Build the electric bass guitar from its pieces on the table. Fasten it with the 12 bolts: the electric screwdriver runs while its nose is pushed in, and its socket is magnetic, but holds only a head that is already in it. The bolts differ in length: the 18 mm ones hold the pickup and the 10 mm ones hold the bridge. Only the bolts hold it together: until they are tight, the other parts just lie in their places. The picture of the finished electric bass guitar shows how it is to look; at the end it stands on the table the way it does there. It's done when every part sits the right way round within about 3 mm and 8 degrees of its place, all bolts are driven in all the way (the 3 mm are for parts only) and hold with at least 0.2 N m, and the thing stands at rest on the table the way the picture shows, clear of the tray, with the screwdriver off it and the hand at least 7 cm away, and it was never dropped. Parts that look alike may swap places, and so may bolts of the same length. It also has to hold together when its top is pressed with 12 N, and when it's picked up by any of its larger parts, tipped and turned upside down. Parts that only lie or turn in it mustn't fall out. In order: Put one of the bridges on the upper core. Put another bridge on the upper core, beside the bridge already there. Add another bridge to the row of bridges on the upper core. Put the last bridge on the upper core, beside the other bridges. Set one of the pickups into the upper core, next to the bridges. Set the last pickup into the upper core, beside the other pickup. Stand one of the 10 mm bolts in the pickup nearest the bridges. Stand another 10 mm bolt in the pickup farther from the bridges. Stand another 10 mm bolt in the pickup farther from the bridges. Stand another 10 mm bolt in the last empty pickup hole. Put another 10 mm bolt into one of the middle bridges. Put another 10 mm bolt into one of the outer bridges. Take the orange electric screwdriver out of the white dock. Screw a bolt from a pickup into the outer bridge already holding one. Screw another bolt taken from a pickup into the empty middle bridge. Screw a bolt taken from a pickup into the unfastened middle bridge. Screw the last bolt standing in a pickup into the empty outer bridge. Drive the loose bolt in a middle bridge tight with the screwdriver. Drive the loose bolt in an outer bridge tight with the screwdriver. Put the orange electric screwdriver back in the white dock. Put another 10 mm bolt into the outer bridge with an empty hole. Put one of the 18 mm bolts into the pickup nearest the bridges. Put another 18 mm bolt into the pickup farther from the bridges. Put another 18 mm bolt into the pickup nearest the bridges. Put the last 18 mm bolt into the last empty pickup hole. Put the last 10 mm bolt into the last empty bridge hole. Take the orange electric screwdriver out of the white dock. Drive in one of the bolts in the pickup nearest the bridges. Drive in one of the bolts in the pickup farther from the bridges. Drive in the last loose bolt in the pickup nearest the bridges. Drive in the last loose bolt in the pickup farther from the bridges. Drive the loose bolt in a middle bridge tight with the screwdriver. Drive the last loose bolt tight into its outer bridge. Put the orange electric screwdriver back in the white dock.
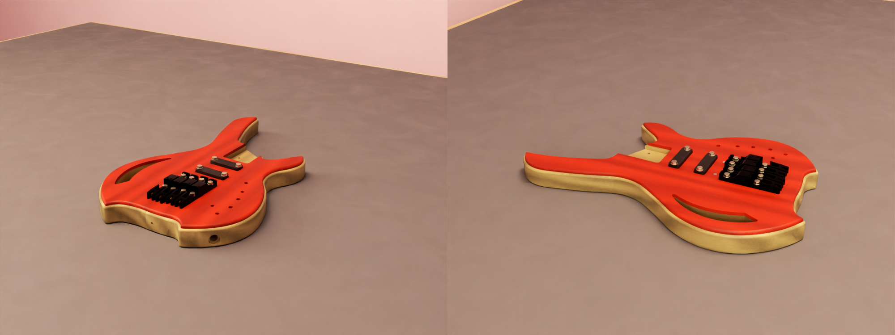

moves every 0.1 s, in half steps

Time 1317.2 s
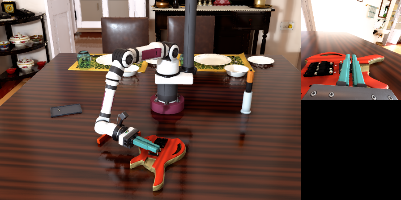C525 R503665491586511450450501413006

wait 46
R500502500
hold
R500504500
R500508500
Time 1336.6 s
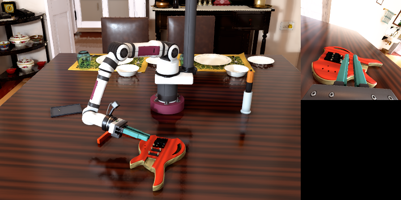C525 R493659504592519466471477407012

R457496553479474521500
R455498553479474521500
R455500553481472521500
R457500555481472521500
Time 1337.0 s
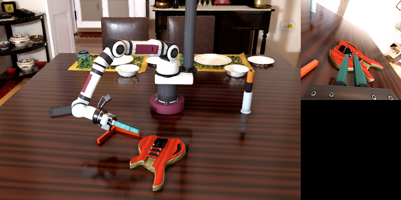C525 R484659515593530480493460409012

R455502555481472521500
R453504553481472523500
R453504551481472521500
R452504549481472521500
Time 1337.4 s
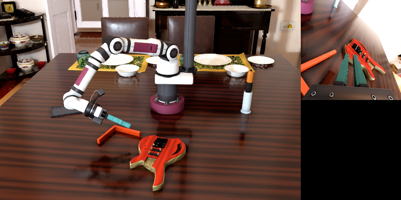C525 R474659526591542492516448416012

R450504549481470521500
R450504547481470521500
R452506545480472519500
R450506546480470519500
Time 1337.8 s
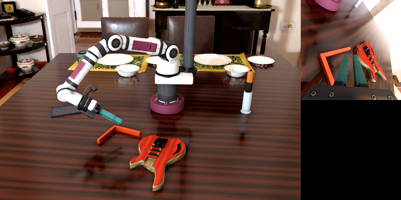C525 R465660535585553501537442428012

R448506544480470519500
R444506546480470519500
R444506546480470519500
R444504548482468519500
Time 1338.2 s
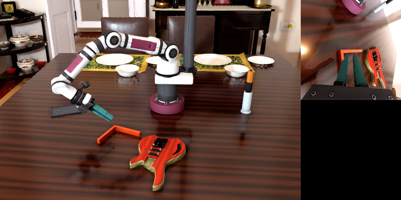C525 R452661545575565511561439449012

R444504548482468519500
R442504547482468517500
R440504547482468517500
R440504547482468519500
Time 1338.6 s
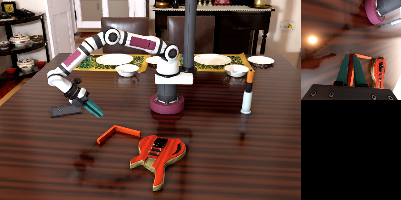C525 R440662555563576517577442473012

R438504547482468519500
R436504546484468516500
R436504546484468516500
R436504546484468518500
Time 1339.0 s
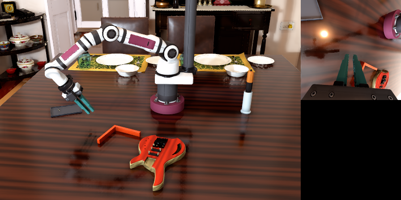C525 R427663565550585519586450498012

R434504546484468518500
R432504546482466517500
R434504544482466517500
R433504542484468516500
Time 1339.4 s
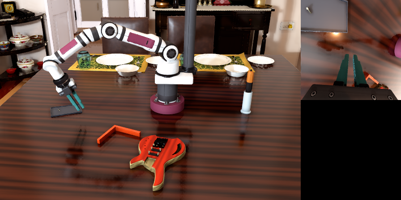C525 R414663575535592518589461524012

R433504540484468516500
R435506538482466517500
R437508537482466517500
R435508540484468516500
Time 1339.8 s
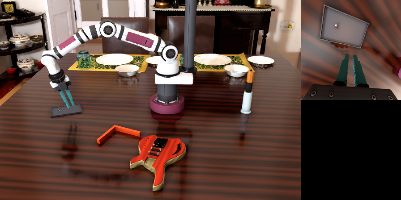C525 R401665583521597513584475549012

R437510537484468516500
R439512537484468516500
R443514536486470516500
R446516534488474516500
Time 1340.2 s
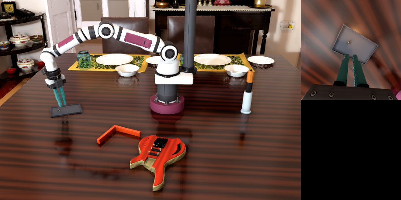C525 R389667591509599506573489568012

R454518531490476516500
R463520525492480513500
R471522522493484511500
R478522515497490508500
